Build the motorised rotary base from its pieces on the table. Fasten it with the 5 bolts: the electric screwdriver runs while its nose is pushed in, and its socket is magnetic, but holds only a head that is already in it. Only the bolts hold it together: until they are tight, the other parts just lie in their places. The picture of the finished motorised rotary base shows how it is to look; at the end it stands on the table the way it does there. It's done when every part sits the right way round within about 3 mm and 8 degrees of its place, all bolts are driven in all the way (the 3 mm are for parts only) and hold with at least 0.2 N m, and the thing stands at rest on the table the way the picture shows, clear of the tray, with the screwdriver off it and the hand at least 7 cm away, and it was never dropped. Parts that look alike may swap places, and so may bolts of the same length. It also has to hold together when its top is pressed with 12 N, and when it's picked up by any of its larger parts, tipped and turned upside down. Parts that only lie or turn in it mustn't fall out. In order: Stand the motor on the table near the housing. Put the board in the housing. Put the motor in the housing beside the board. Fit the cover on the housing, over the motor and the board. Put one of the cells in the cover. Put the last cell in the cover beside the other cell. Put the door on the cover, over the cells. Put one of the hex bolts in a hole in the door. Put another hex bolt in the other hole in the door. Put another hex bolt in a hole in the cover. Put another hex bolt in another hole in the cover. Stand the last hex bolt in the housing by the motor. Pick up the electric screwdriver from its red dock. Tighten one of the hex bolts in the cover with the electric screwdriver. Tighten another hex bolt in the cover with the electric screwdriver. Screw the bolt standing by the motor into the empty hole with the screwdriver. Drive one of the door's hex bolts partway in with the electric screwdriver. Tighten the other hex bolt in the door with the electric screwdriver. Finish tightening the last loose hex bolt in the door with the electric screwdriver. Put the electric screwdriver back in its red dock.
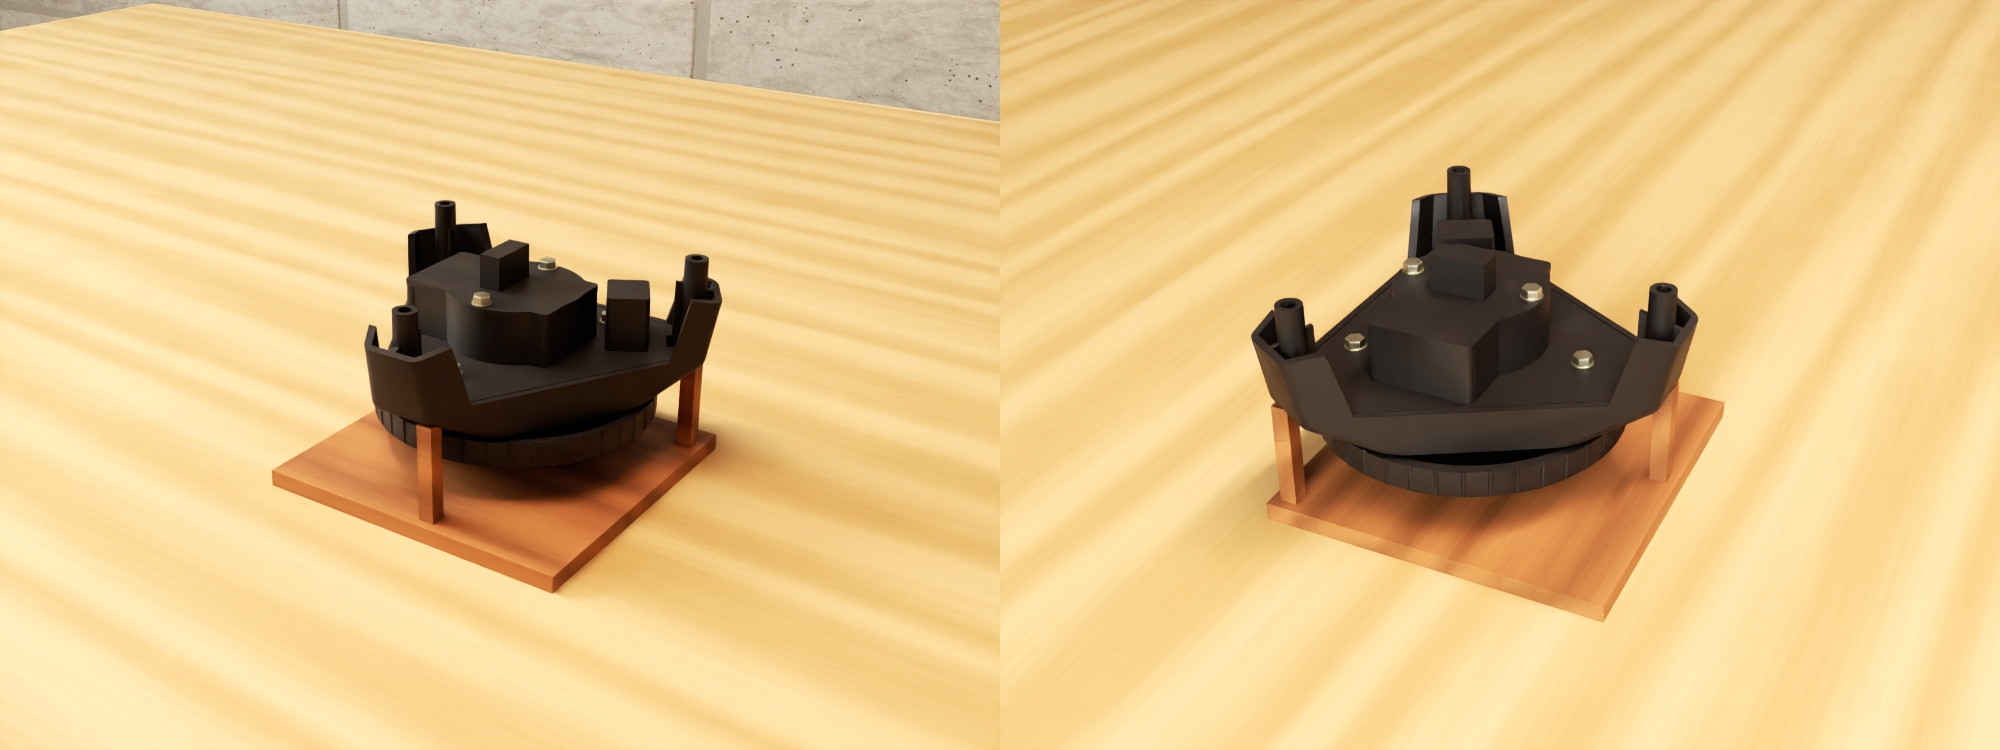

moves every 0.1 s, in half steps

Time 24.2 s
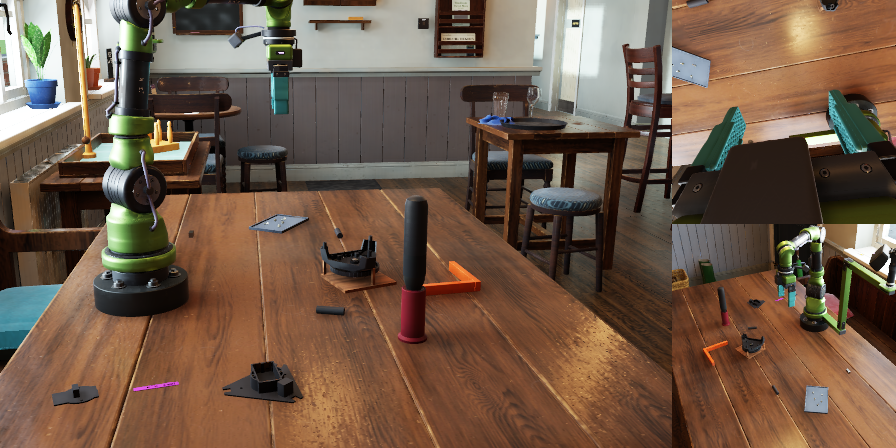C515 R471540629500600500513500401094e416489576

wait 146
R498502501
R494508505
R484518512500506497495
R473530524501516494500
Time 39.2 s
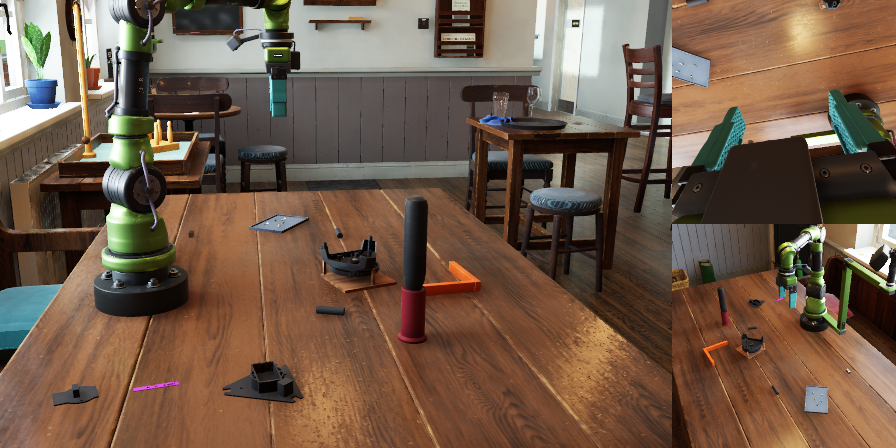C515 R470542630501600500511499401094e415489575

R460544533501528492482
R450556541499538488500
R446562544499544486469
R444564545499546486500
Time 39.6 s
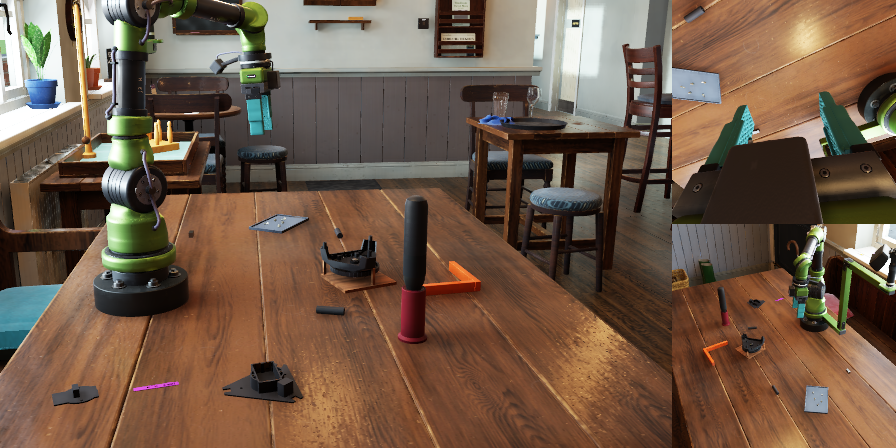C515 R459553639509600498485499401067e413489575

R443564547497546487483
R443564547495548486500
R444562545495548486487
R444560545495546486500
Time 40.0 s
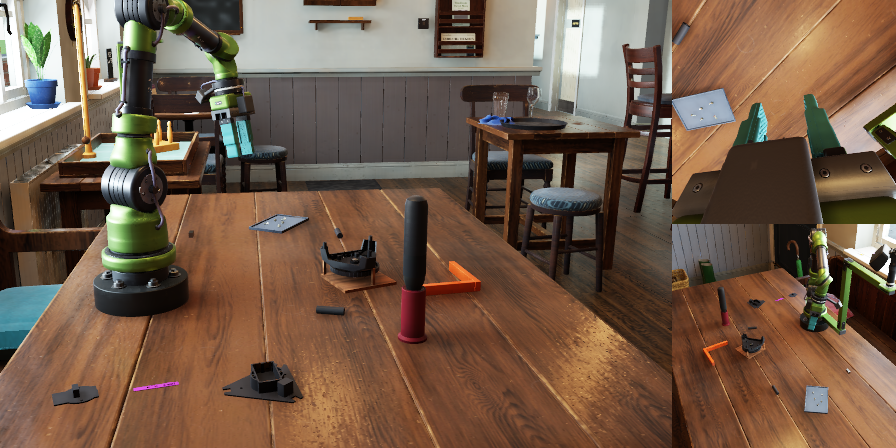C515 R447568649518598489451499413037e417490584

R444560548493546488489e533522576
R444562548491548489500
R445564547490548490500e541542592
R444564548490546490500e544556597
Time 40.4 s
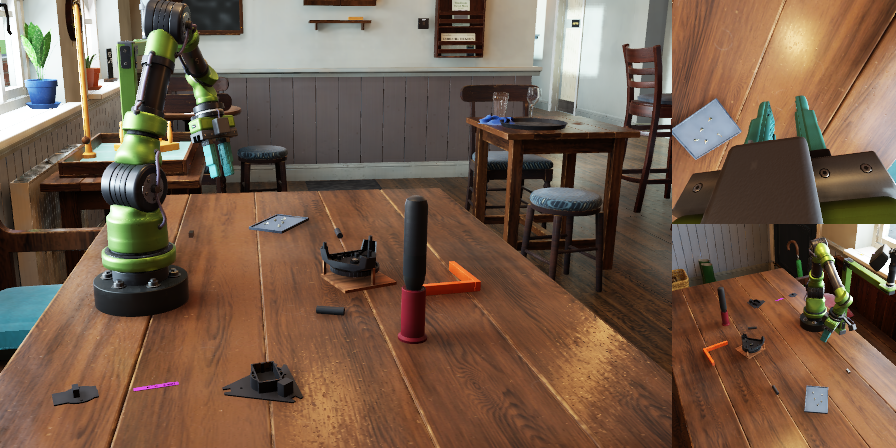C515 R434581660520595475424499435026e424497602

R444564548488548491500e543568598
R443564547488548494500e534578597
R445564547488546494503e527588591
R444564548488546494500e520598585
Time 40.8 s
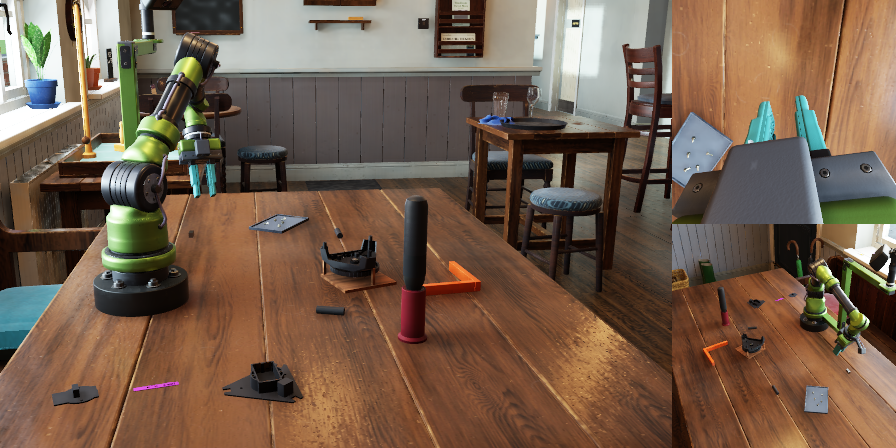C515 R422595671514590459406499466026e432514624

R446560544488544497500e512598574
R452554537489536499495e504588558
R465542530494524499500e500568540
R479526519
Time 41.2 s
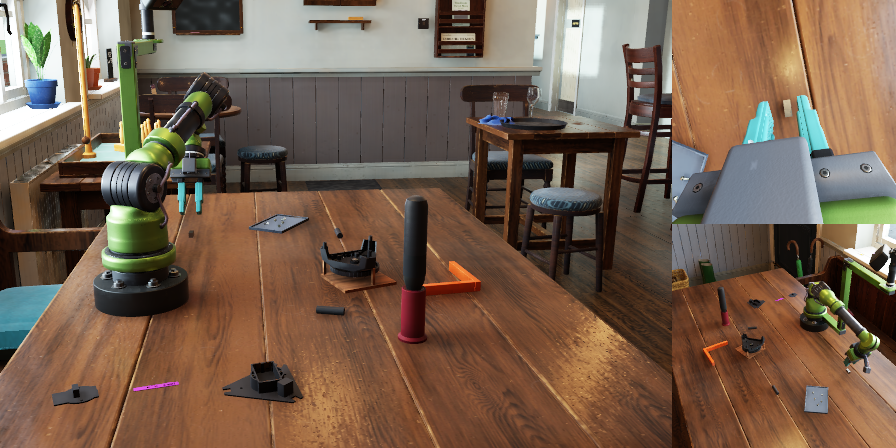C515 R411607679503586450400499493029e433533637

R490512510500502500505e500520510
R495504504
hold
hold
hold
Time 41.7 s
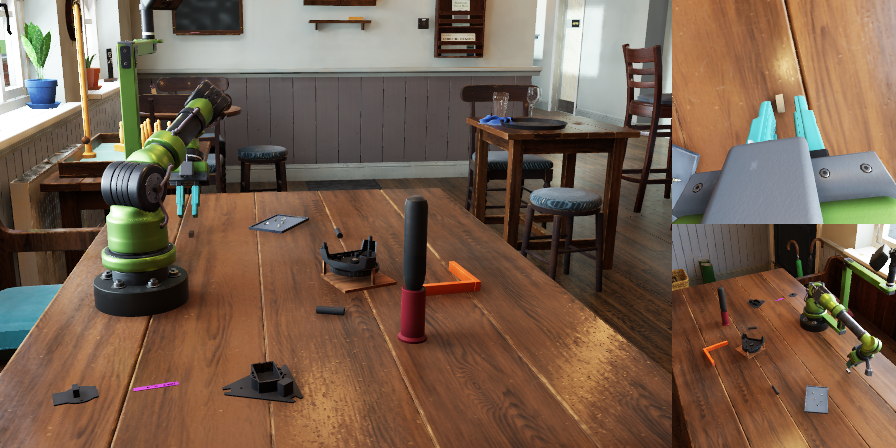C515 R410609680503586450400499494024e433536639

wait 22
R500502500
R503514498e511510501
R509528495e521522501
R509536495
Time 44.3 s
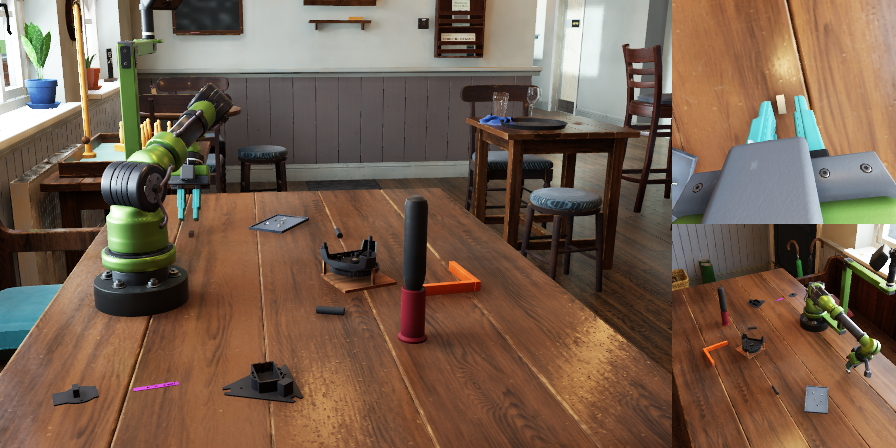C515 R411612680503586450400500494024e435538639

R508538497
R504530499
R502520499
R500510500
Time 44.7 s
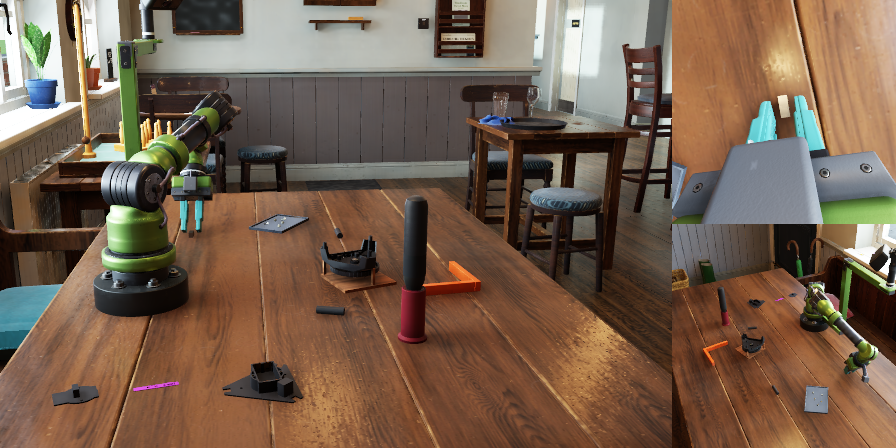C515 R412618679503586450400499494024e436542640

hold
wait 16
R500500500500500500492
hold
hold
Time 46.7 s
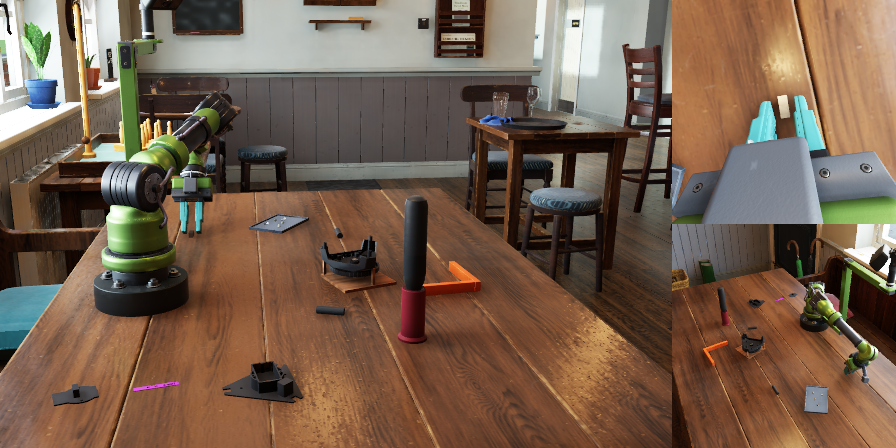C515 R412619679503586450400499494023e436542640

hold
R500500500500500500493
hold
R500500500500500500496
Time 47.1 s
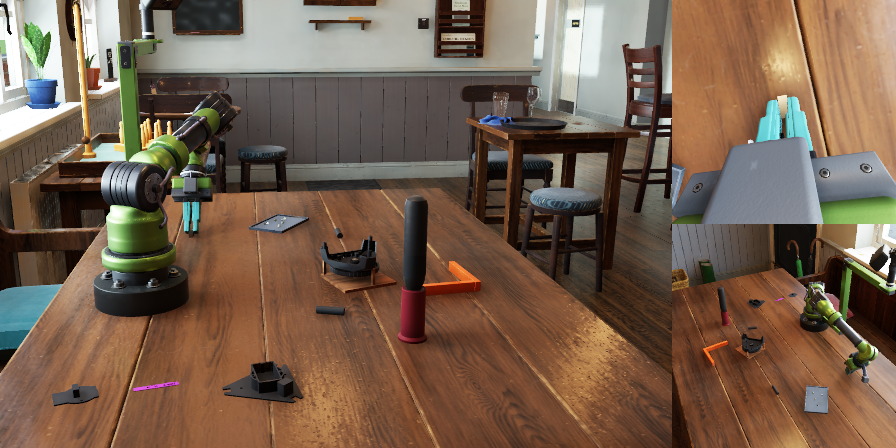C515 R412619679503586450400499494009e436542640

hold
hold
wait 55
R500496500
R502486499
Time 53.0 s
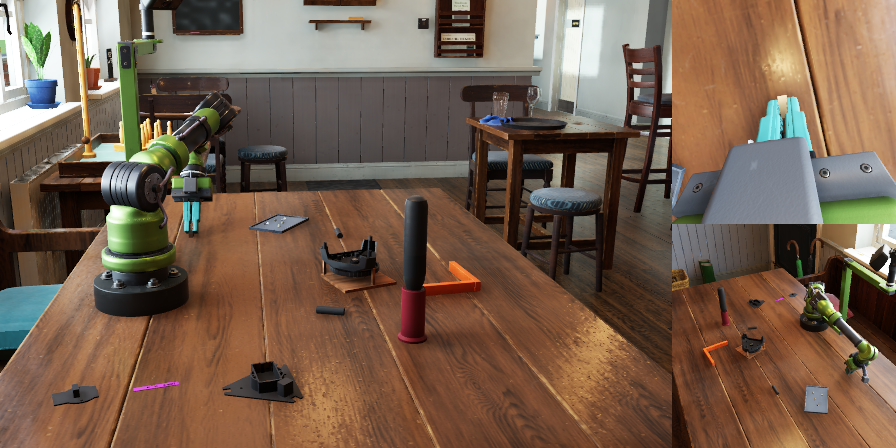C515 R412618680503586450400499494009e436542640

R505478496500496500500
R514476492501488502500
R523480487504470502500e513474485
R529484485508444501500
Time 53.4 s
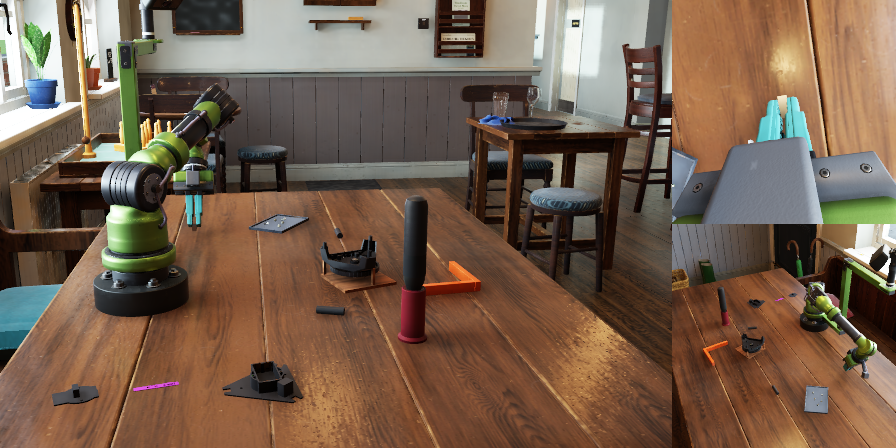C515 R415614678508587452402499482009e438537637

R534488482510426503500
R537492479509418505500e526452462
R540494480510414507500
R539496478510412510500
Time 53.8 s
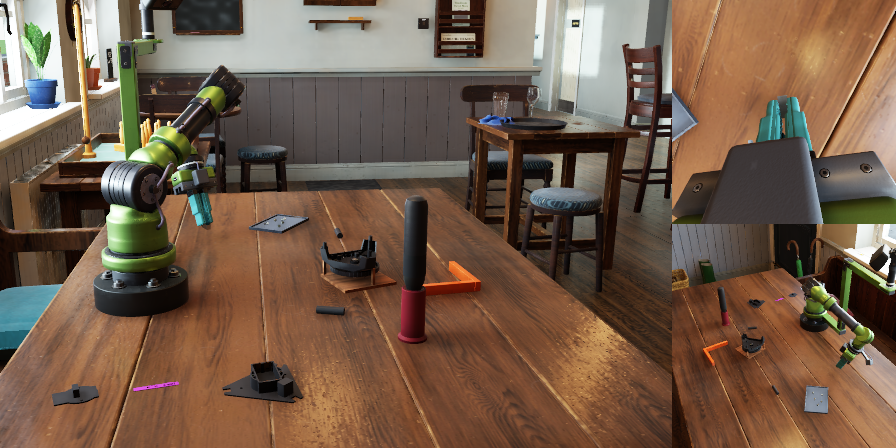C515 R423612673529591471430499429009e443527629

R539498478506412511500e545462440
R537500476504414512500
R537500476503414513500
R537500476500414513500e550478427
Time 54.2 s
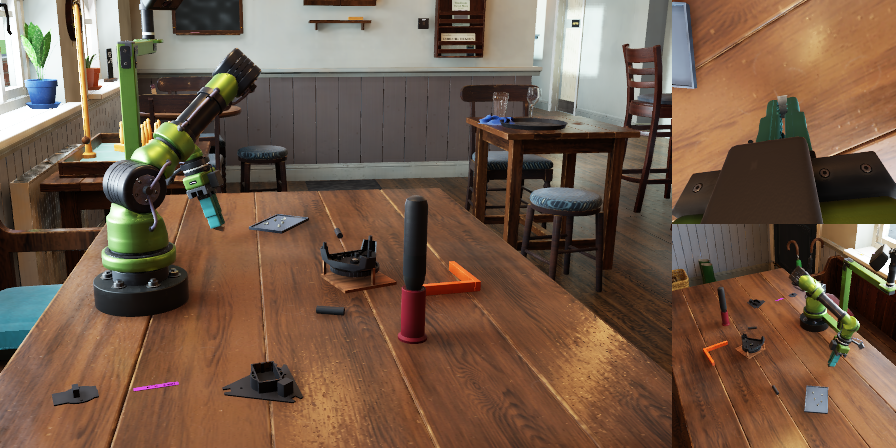C515 R431611668531595496490500400009e453518615

R537500476497414512500
R537500476497414512500
R536500475494414512500e548502425
R536500475493414510500
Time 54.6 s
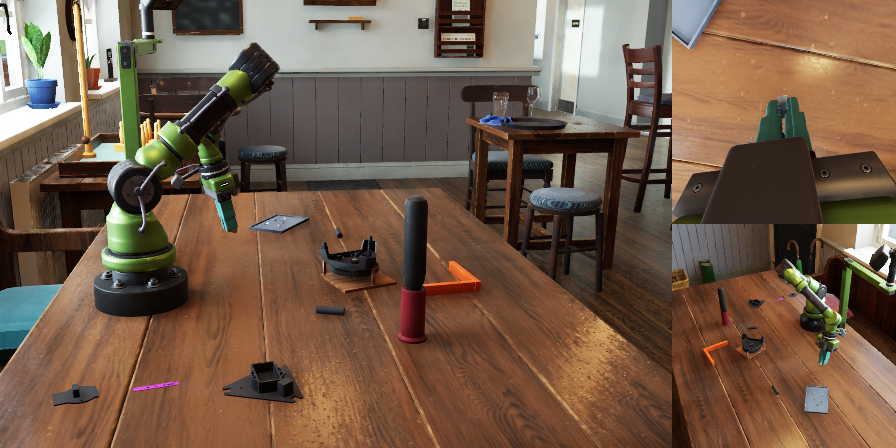C515 R440611662519598511554500416009e464517598

R536500475492412509500
R536500475488412507500e536520445
R533500474486414505500
R533500474484414505500
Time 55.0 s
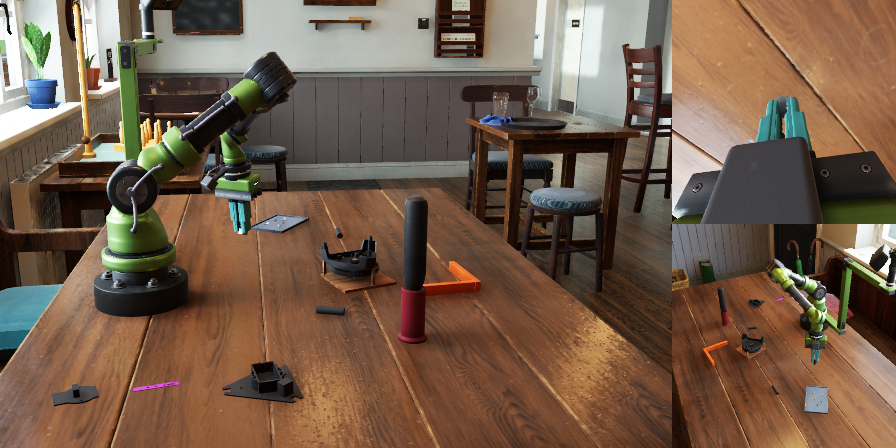C515 R448611657504599512594500466009e472520586

R535500476477416503500e512514496
R533500477469420499500
R529500478465424494500
R530500477466424488500
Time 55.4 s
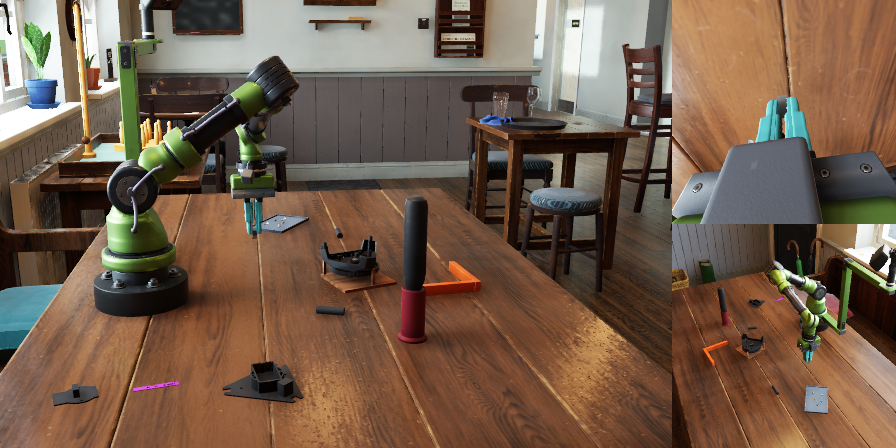C515 R455611652503600492596499526009e471521589

R532500476466426486500e476486538
R535500473468430482500
R544500466466444473500
R557500453459470463500
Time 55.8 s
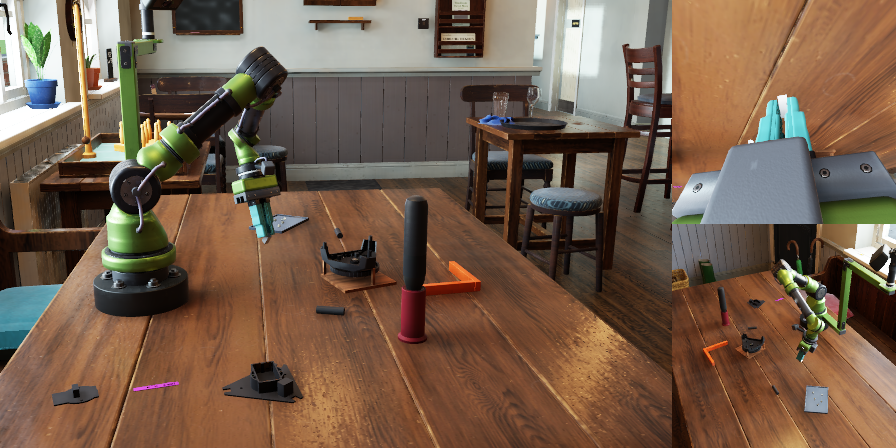C515 R463611646526593474571500570009e465517597

R566500444456488456500
R568500440456496453500e471510558
R565500443460500455500
R555500450465502461500
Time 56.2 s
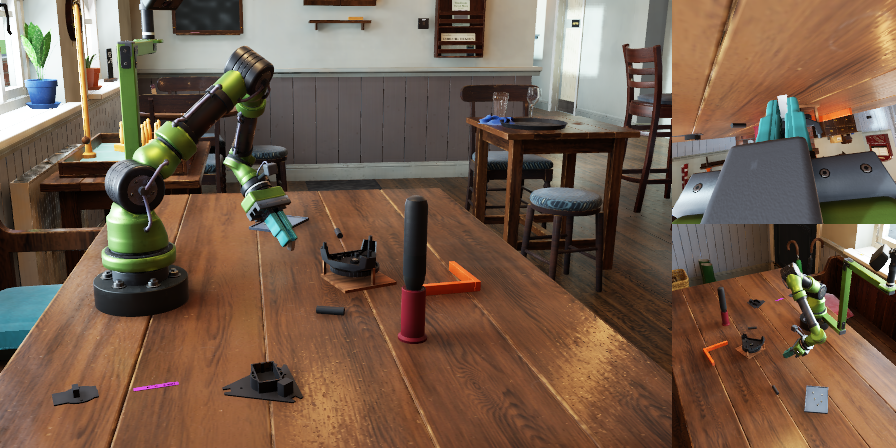C515 R478611633555566449567500574009e458518609

R541500461472500471500
R526500475485500484500
R513500487495500494500
hold
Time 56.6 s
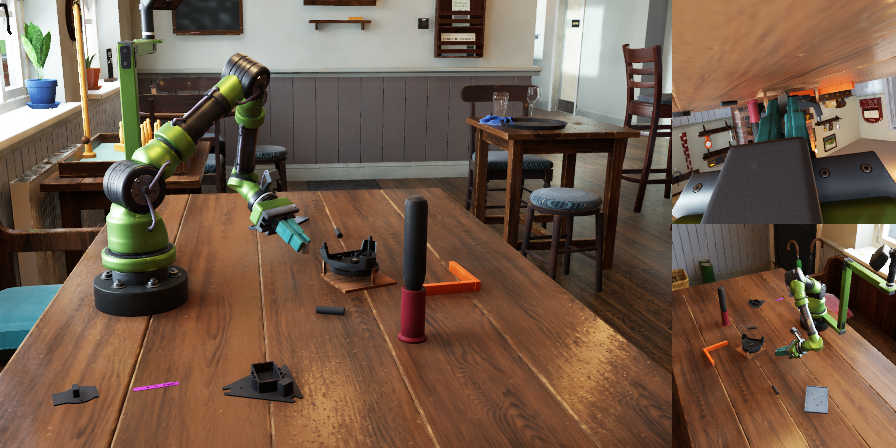C515 R484611627564550442567501574009e456521614

R502500499
hold
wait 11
R500502500
R500508500504500502500
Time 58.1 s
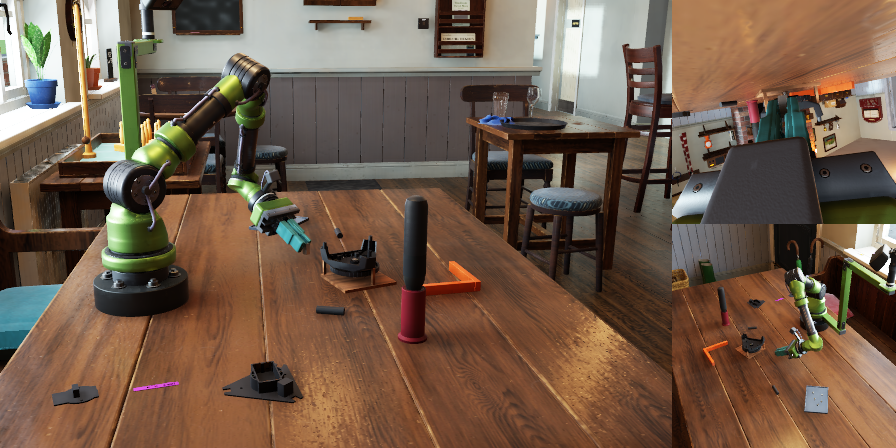C515 R485611627564551442567500574009e457521614

R500516500506500505500
R499520498506500508500
R499518498506500508500
hold
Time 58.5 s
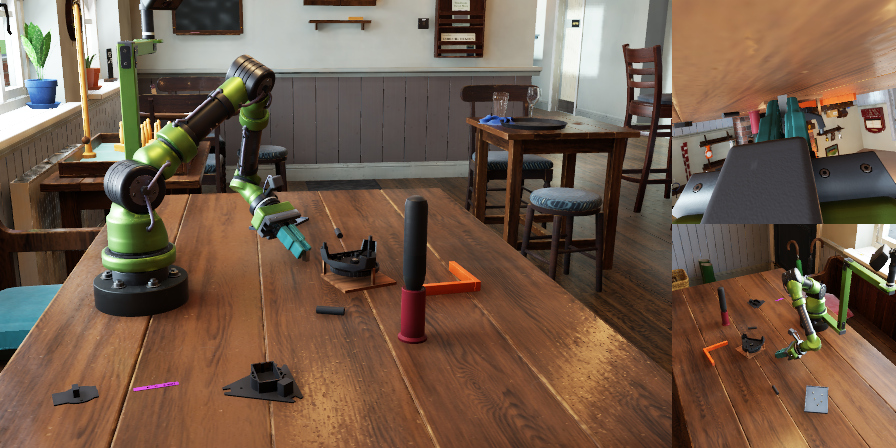C515 R484615627561557444567500574009e459522612

R500502500
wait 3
R500502500
R500504500
R500504500
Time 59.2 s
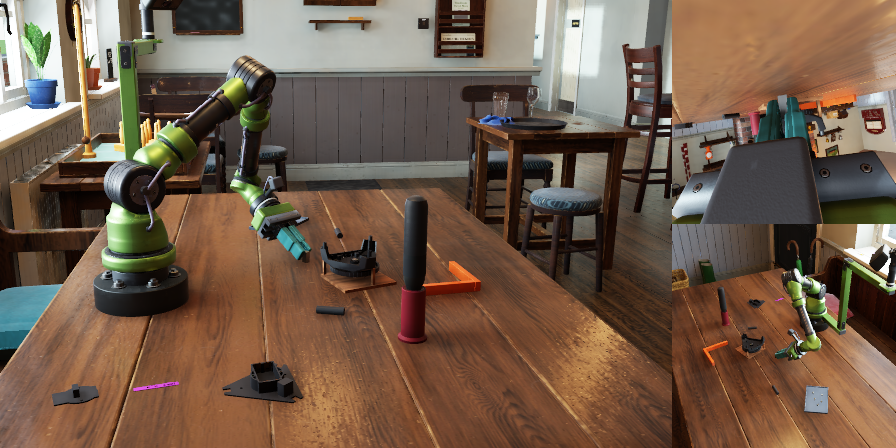C515 R484616627561557444567500574009e459522612

R500504500
R500506500
hold
R500500500
hold
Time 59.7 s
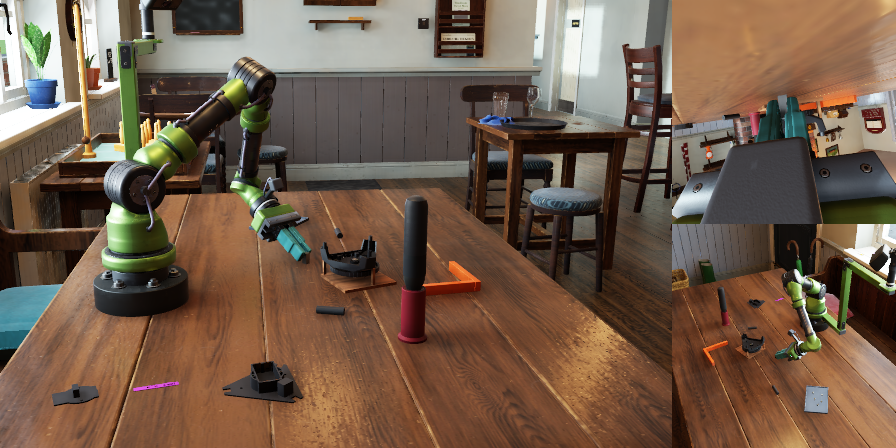C515 R484616627561557444567500574009e459523613

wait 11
R500500500500500500515
hold
hold
hold
hold
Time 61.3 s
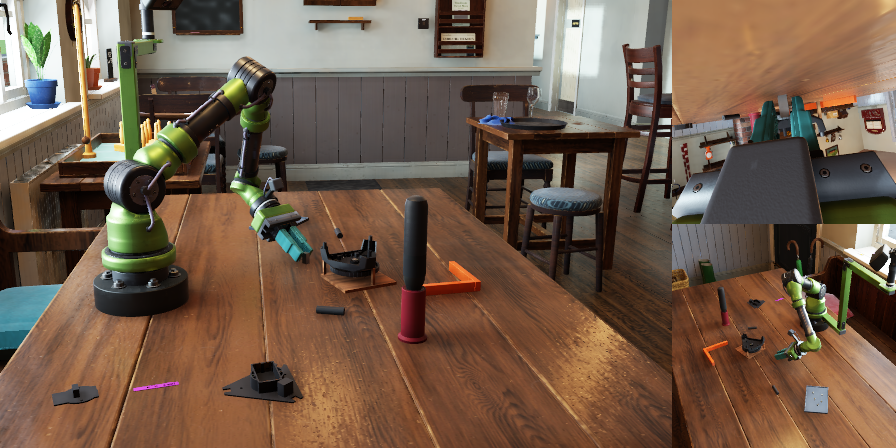C515 R484616627561557444567500574024e460523613

hold
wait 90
R498498501
R495490504
R492480506
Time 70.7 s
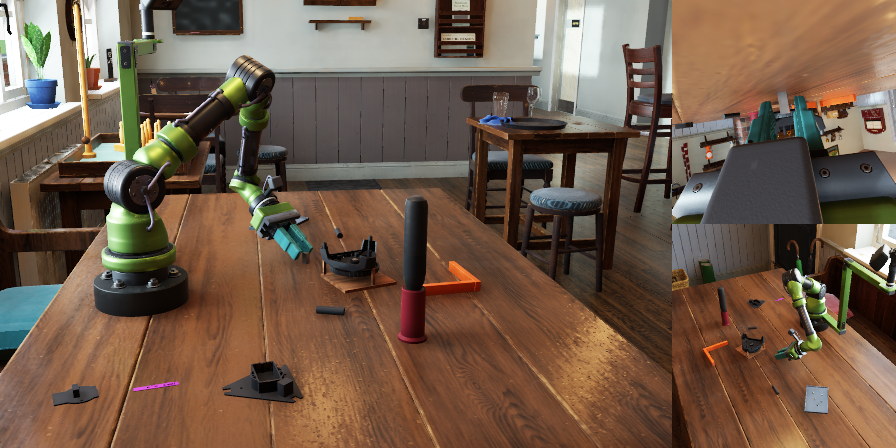C515 R484615627561557444568500574024e459522613

R492470506
R494460502
R499448488
R505440471501502502505
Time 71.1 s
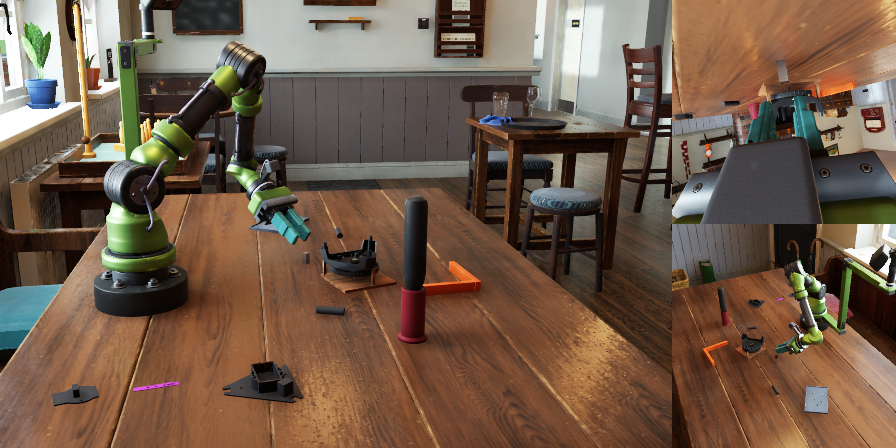C515 R483605626561557445567500574024e455515609

R509438446504516505500
R511440426508532507507e489450423
R509450413512546509500
R505462405515556509506
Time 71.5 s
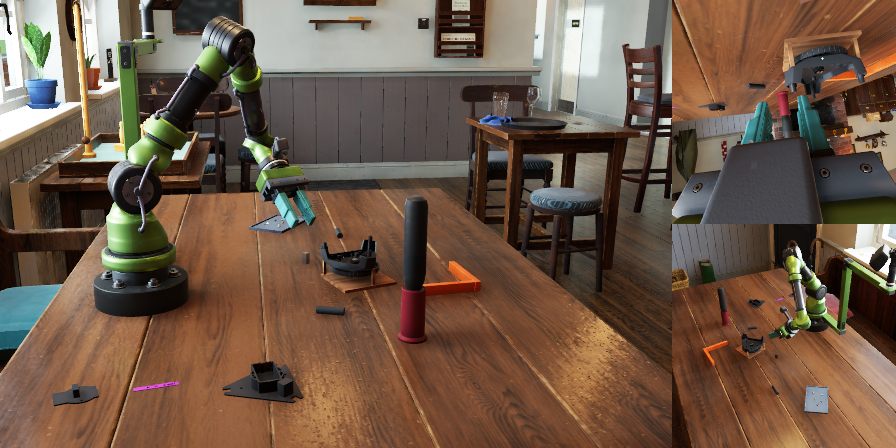C515 R485593609541564435585500553036e452504593

R500472402516562508500
R495480401518566507507
R488490399521570504500
R483496399522570503507
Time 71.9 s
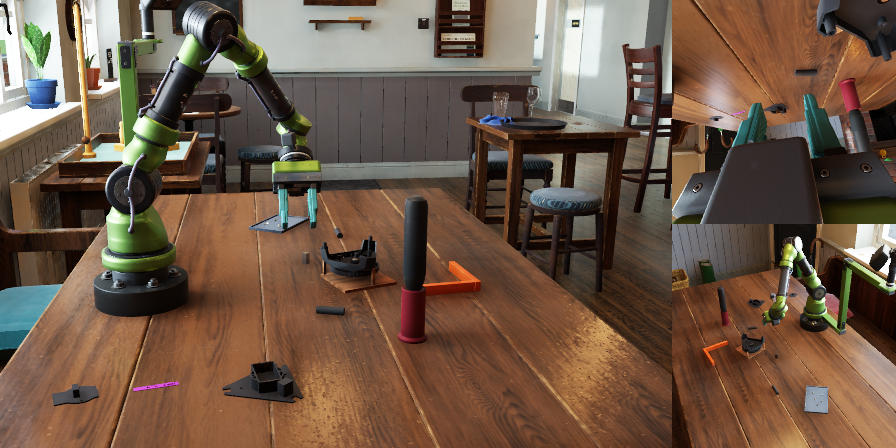C515 R483590586503576435600499504050e446498578

R479498403523572500500
R474500407522574496507
R473500409523576490500
R473498409521578489507
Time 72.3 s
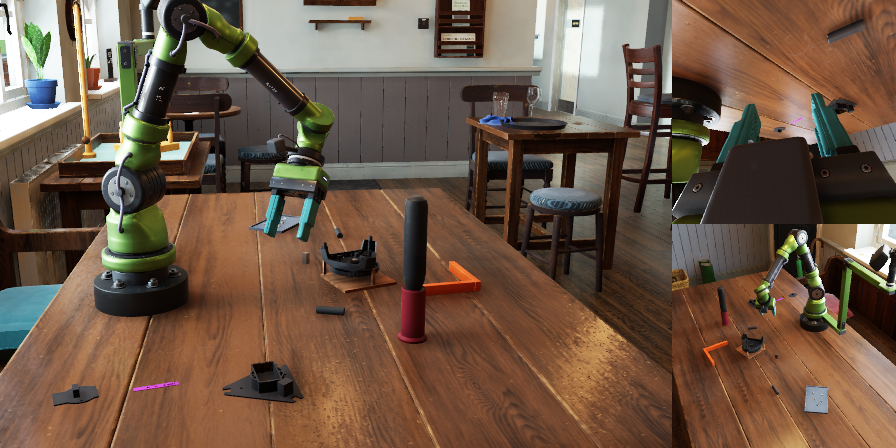C515 R477589566475587457586499449064e436493568

R473500409519578485500
R473500409518580481508
R472500411514580479500
R472502411510580477500
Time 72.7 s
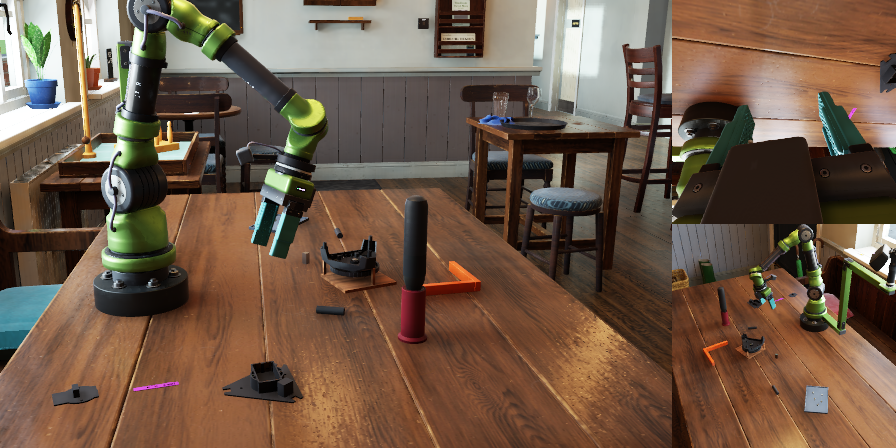C515 R471590546471595486540499408073e426491564

R473500409509580476500
R472498408503578475500
R469500408499576476500
R467500407496576475505
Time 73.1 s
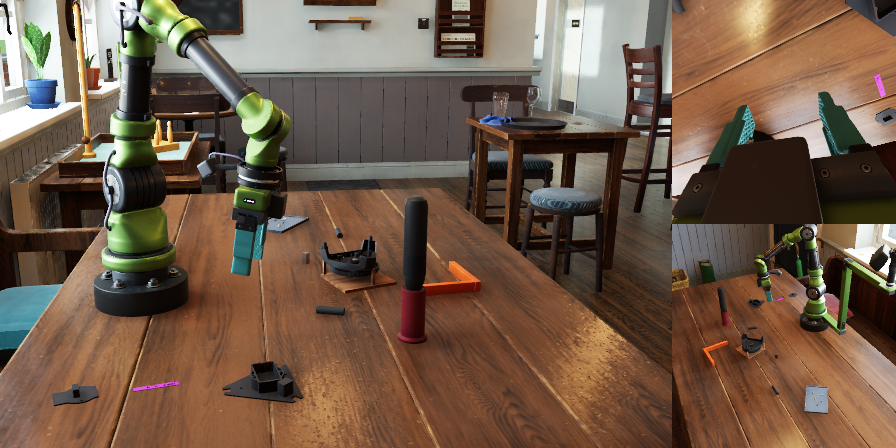C515 R464590525487599502481500402073e420490563

R464500407493574478500
R460502405490570480500
R455506406485568481500
R451510409485568484497e502502493
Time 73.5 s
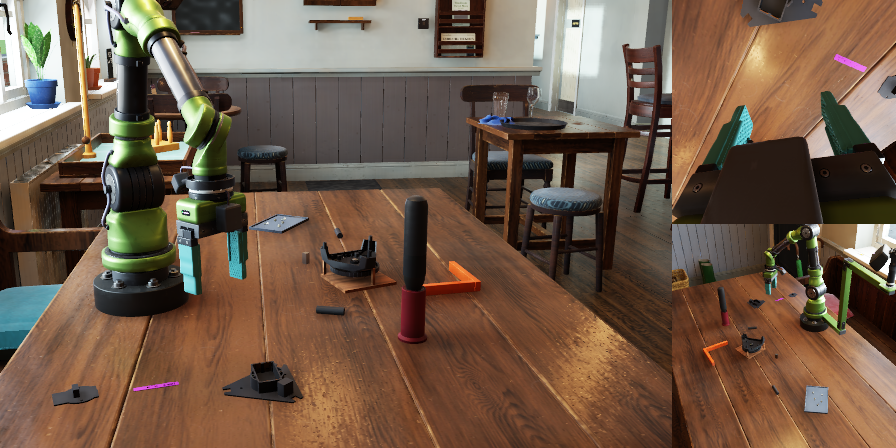C515 R455591505503600497432500426078e418490560

R447518415485564487500
R443528413481564489500
R439540423483556491507e524508469
R443550435485542494500
